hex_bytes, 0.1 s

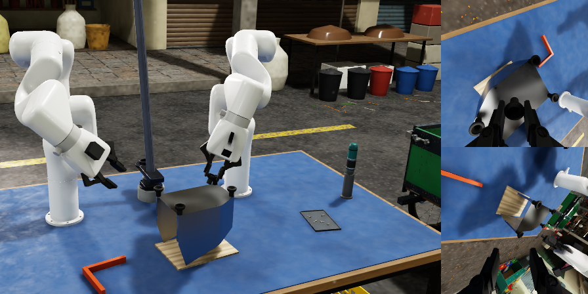R -261 573 1335, 64 71 30, 34 -61 72, 46. L 11 597 1455, -36 92 -17, -93 -35 4, 29. Camera 882, 2 34 94, 100 -5 0

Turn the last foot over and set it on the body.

8008008008008008007AE81A7E68188D178E81CFFF
